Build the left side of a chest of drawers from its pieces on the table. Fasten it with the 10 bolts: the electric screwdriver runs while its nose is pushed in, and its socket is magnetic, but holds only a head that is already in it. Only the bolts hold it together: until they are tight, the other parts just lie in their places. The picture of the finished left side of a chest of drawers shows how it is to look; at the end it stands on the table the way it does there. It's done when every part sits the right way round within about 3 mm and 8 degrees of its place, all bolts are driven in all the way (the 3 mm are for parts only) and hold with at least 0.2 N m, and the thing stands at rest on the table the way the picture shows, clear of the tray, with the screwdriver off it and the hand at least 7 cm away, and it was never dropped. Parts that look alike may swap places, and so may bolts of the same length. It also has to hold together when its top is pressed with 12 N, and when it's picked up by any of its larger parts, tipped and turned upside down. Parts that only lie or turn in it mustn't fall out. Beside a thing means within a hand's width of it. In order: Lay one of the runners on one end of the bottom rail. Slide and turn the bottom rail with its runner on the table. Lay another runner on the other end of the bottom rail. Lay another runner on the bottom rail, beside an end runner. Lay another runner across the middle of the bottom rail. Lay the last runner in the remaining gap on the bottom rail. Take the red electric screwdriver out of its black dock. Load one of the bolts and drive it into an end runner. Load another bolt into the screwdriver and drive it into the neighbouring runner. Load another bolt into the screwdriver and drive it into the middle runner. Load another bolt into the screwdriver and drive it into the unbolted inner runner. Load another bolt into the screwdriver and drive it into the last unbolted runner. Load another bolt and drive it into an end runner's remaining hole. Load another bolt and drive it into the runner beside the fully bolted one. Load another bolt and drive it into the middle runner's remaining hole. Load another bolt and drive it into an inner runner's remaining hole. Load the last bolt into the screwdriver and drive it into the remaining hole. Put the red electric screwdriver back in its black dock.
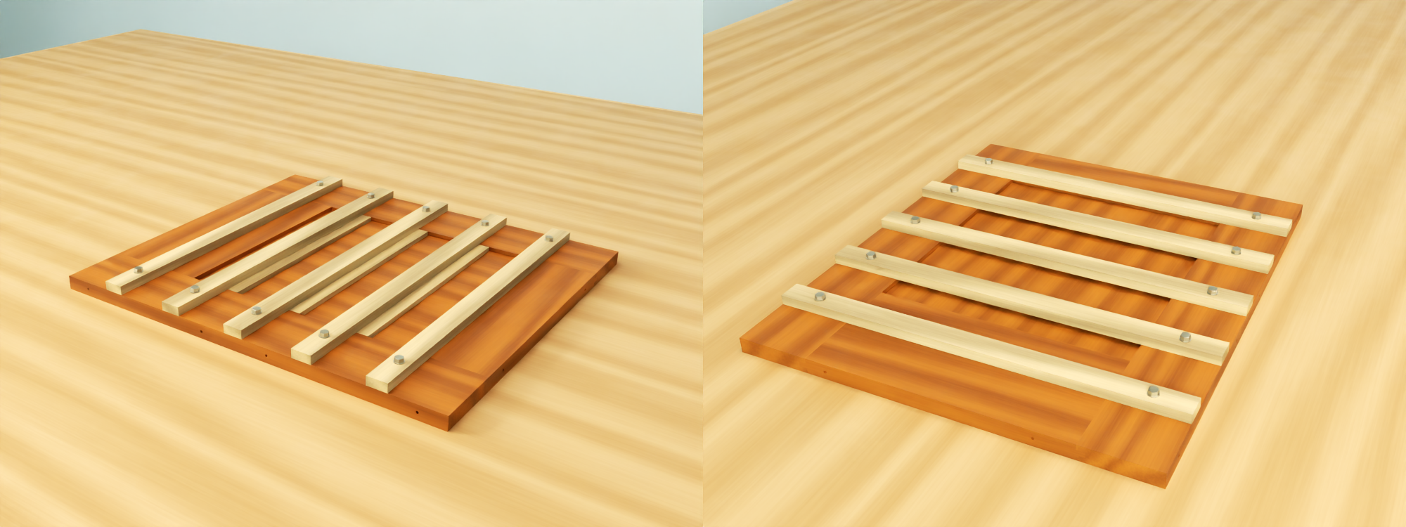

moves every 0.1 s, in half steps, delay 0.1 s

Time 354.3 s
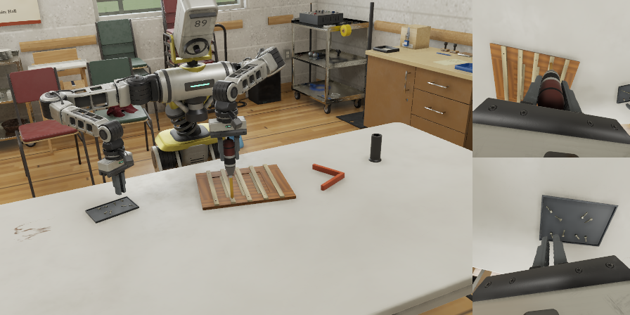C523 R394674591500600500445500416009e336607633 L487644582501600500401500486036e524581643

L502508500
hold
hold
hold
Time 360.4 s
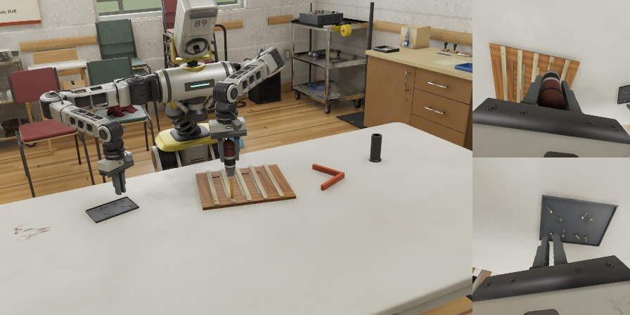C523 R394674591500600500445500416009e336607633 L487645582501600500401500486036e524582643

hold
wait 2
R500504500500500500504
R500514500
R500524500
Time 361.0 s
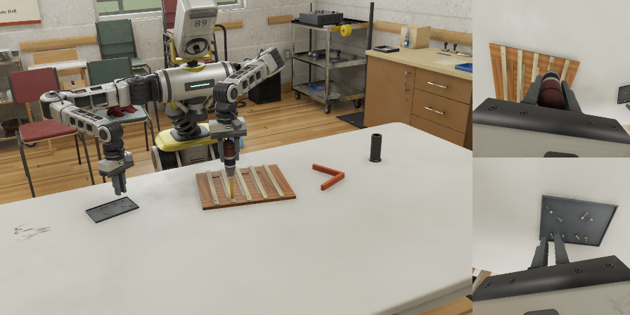C523 R394675592500600500445500416013e336607633 L487645582501600500401500486036e524582643

R500524498500502500500
R500520498
R500516500
R502512500
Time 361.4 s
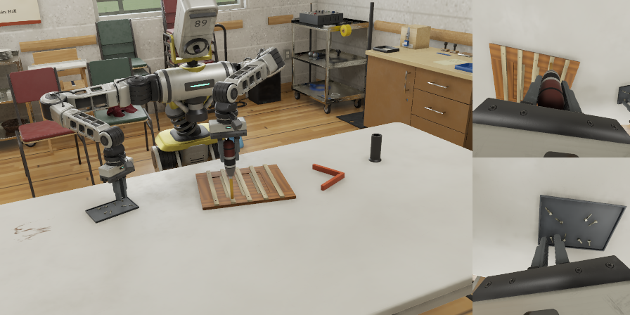C523 R394680591500600500445500417013e337608632 L487645582501600500401500486036e524582643

R500508498
R500506498
R500506500
R502508500
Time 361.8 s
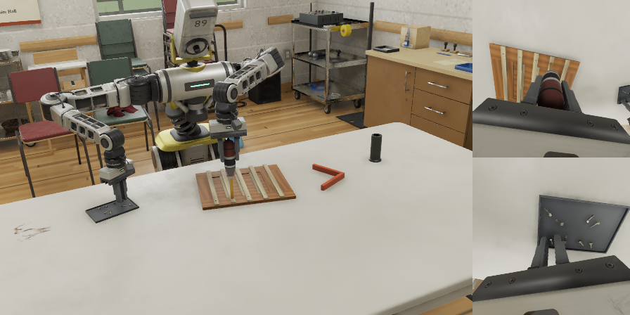C523 R394681591500600500445500417013e337608631 L487645582501600500401500486036e524582643

hold
R500504498
hold
hold
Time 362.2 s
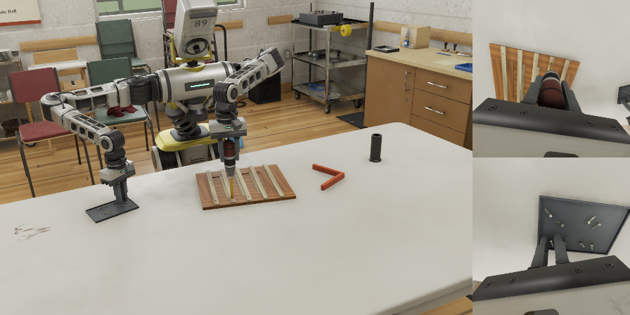C523 R394682591500600500445500417013e337608631 L487645582501600499401500486036e524581643

R500502500500500500487
hold
hold
hold
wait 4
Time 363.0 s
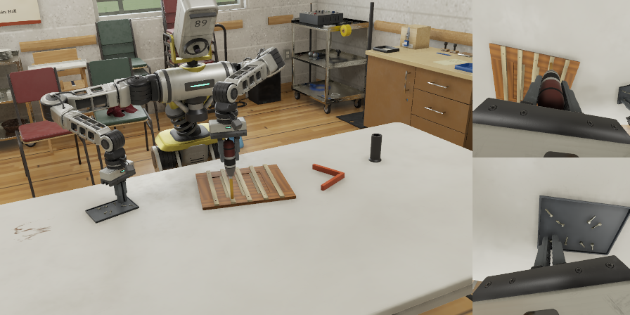C523 R394682591500600500445500417006e337608631 L487645582501600500401500486036e524582643

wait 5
R502502496
R506500492
R509500487
R511500487
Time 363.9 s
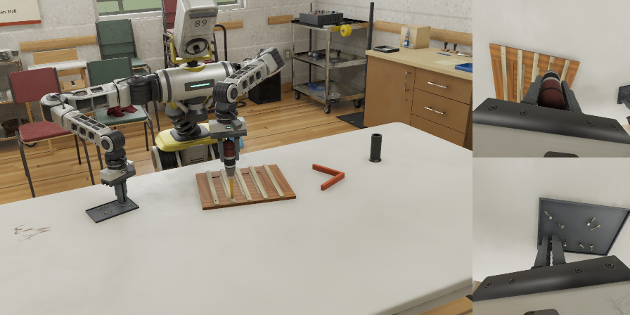C523 R395682590500600500445500417006e338609630 L487645582501600500401501486036e524582643

R507500490
hold
R502500500500500500514
R502500500500500500506
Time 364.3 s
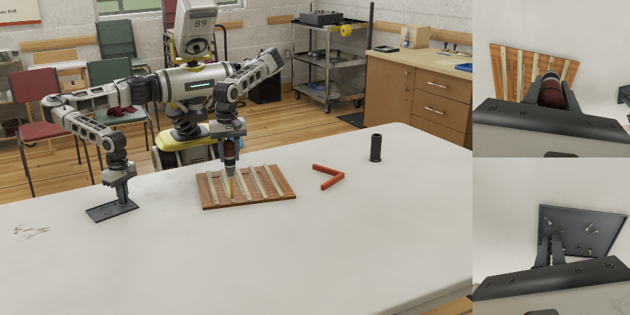C523 R396682589500600500445500417020e339609628 L487645582501600500401501486036e524582643

hold
hold
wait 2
R496500502
R490500507
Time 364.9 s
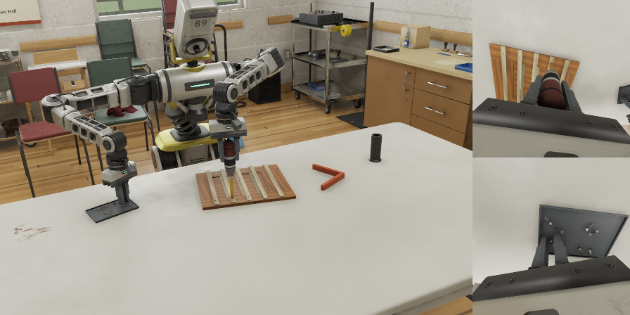C523 R396682589500600500445500417012e339609629 L487645582501600500401500486036e524582643

R487500509
R486502507
R490502505
hold
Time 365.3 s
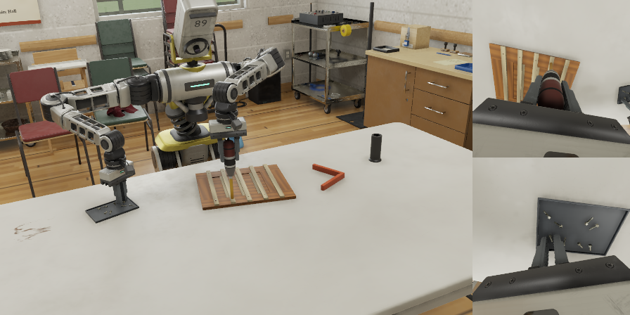C523 R394682591500600500444500417012e337608631 L487645582501600500401501486036e524582643

hold
R500500500500500500488
hold
hold
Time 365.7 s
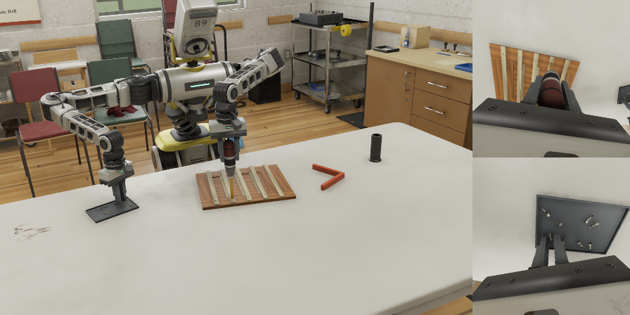C523 R393682591500600500445500417001e337608632 L487645582501600500401501486036e524582643

hold
hold
hold
hold
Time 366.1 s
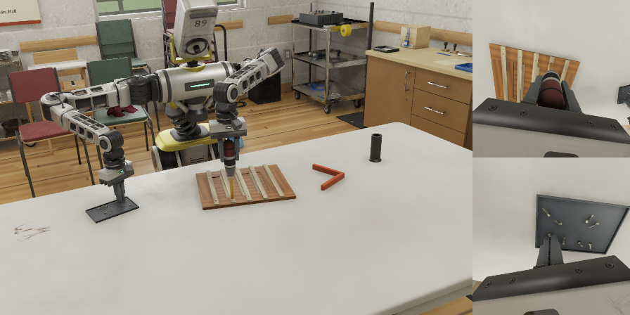C523 R393682591500600500445500417001e337608632 L487645582501600500401501486036e524582643

hold
hold
hold
hold
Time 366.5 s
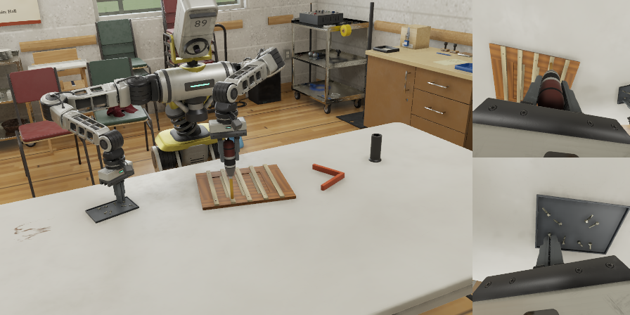C523 R393682591500600500445500417001e337608632 L487645582501600500401501486036e524582643

hold
hold
hold
hold
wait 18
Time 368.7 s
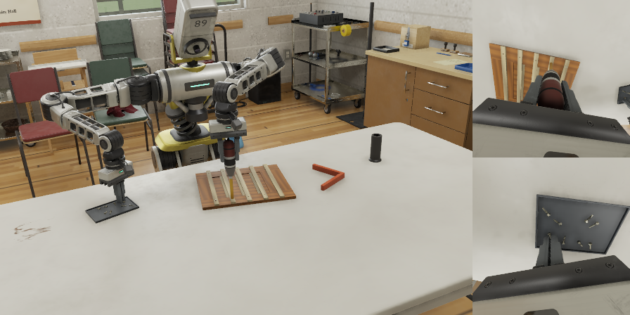C523 R393682591500600500445500417002e337608632 L487645582501600500401501486036e524582643

hold
hold
hold
hold
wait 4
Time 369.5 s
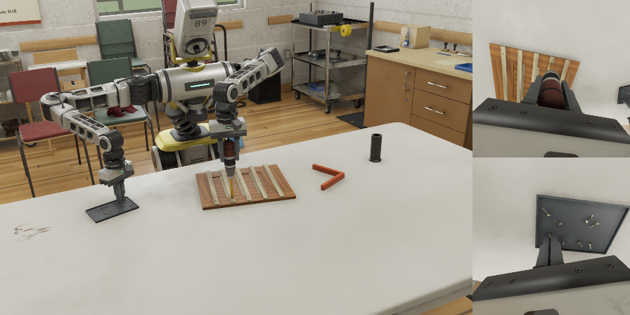C523 R393682591500600500445500417002e337608632 L487645582501600500401501486036e524582643

hold
hold
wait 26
R500494500
R502474500500498498500
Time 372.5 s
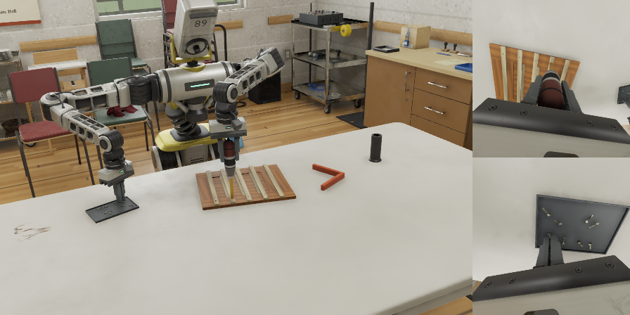C523 R393681591500600500445500417002e337608632 L487645582501600500401501486036e524582643

R518460503502494492500
R551462509501488484500
R579472515501482480500
R597488520499480476500
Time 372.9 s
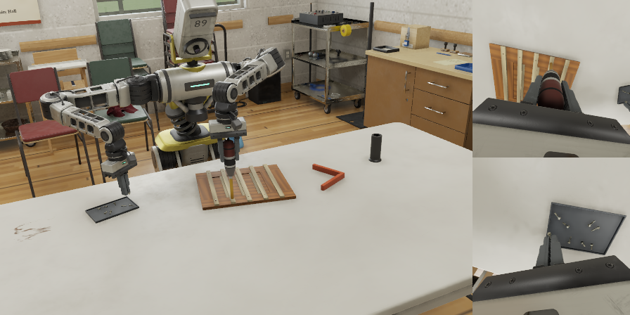C523 R403674593510600500452505412002e337608630 L487645582501600500401501486036e524582643

R605500522498480474500
R605502520498480474500
R605498518496480472500
R605498520494480472500e534510458
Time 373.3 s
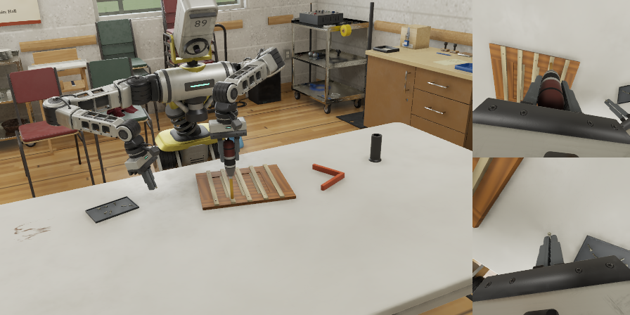C523 R426673597529596502468511406002e343611622 L487645582501600500401500486036e524581643

R605498520494480474500
R605498520492482474500
R605498520492482472500
R605498520492482472500
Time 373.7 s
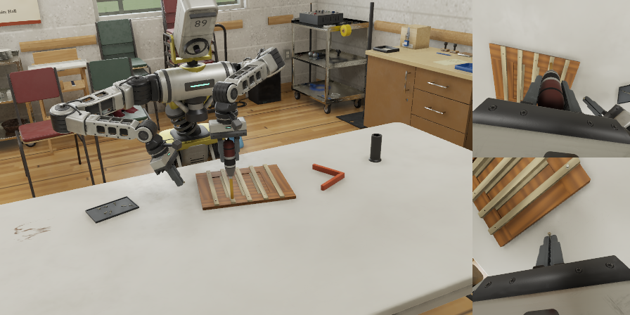C523 R450673602547588503485511402002e353615612 L487645582501600500401501486036e524581643

R603498518490482473500e554522461
R603498518488484473500
R603498518488484473500
R601500518488484475500
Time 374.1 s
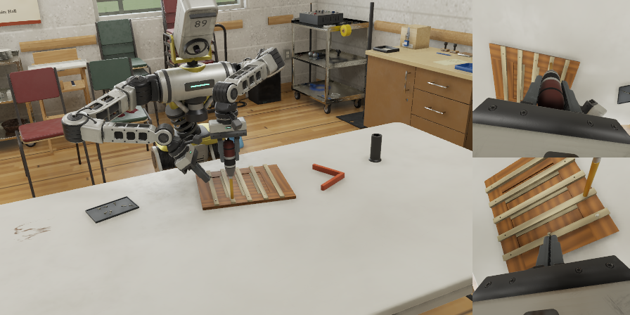C523 R475672607565576504501504400002e366621603 L487645582501600500401500486036e524582643

R585506513491488479500
R546522505493494488500
R514530499
R502526498
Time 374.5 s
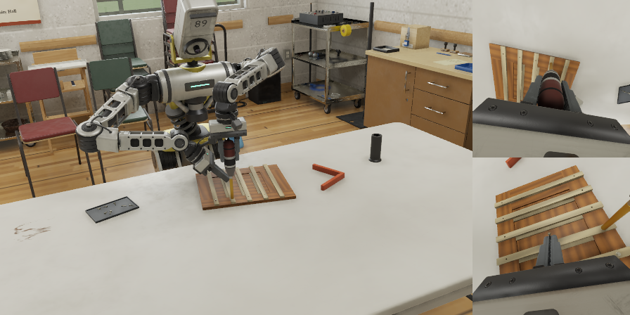C523 R484676609570571504506500400002e374627601 L487645582501600500401501486036e524582643

R500516498
R498508500500500500500
hold
hold
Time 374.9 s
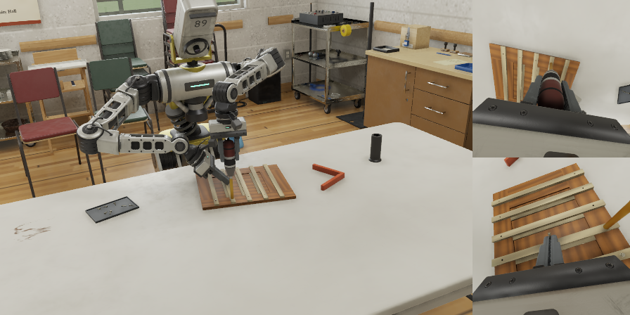C523 R485677609571570504506499400002e374628601 L487645582501600499401501486036e524582643

hold
hold
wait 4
L502504500
L502500500
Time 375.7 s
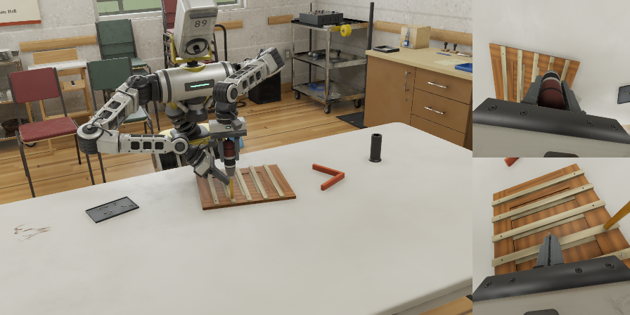C523 R485677609571570504506499400002e374628601 L487645582501600499401501486036e524581643

L502494500
L500488500
L502476502
L502458502500500500500
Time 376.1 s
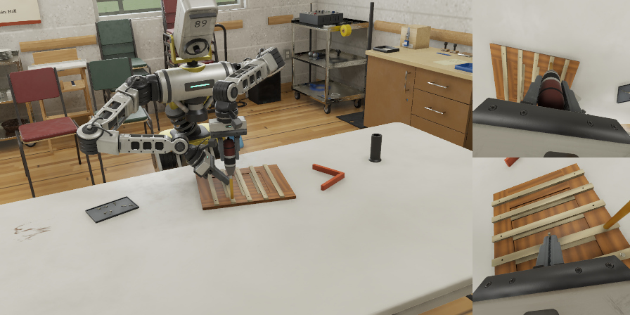C523 R485677609571570504506500400002e374628601 L488642582501600500401500486036e524580644

R496492498500498502500e502484496 L511448513496500508500
R496468496500494502500 L520440531493500516500
R489452489500482502500e490470497 L529450546491500523500
R479452481500464502500e486478501 L529470552491500525500
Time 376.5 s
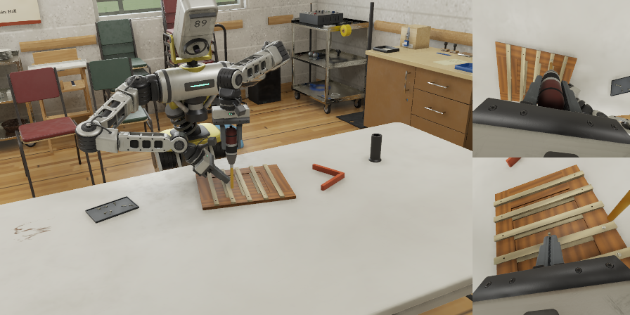C523 R484673608570571507510500400002e373623601 L491632587492600496401492486036e536574651

R477456477500456500500 L531482554490500527500
R489470487502464496500 L538482562488500531500
R502486496502476496500 L542478570488500535500
R504498500500486498500 L544478573486500535500
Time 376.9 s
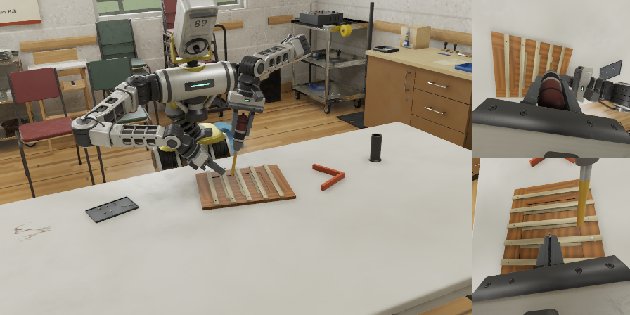C523 R480665604566570526536500407002e373622600 L498627600471595487406470488036e558576669

L540482570486500533500
L521502555490500529500
L502522534493502522500
L489530513497502512500
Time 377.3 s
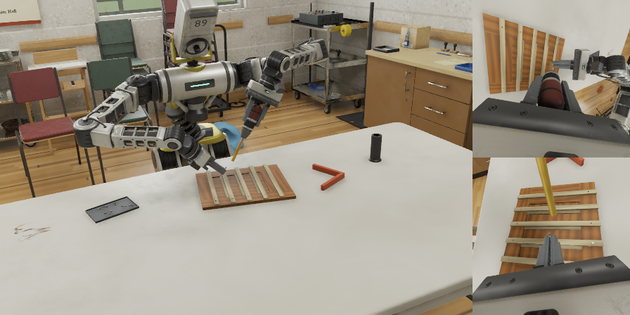C523 R481664604566570528540500408002e373622600 L505626613450584478415448492036e572585686

L486526499
L490516497
hold
R500498500 L500498500
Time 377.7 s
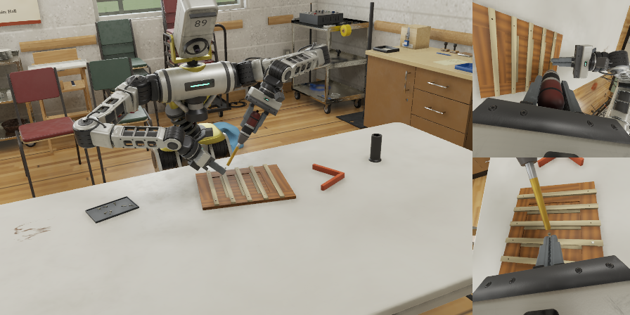C523 R481665604566570528540500408002e373622600 L502631613448582478417445493036e572587685

hold
hold
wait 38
R502498502
R506496504
